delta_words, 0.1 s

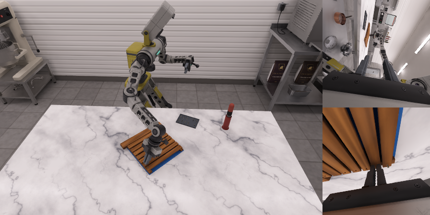R -97 948 632, -35 88 -32, 67 0 -75, 6. L 200 847 1478, -32 -1 -95, 0 -100 1, 40. Base. Camera 987, -1 65 76, 100 1 0

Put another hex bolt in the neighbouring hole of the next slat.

R away 1 tipaway 0 open 14 L right 0 B500500500
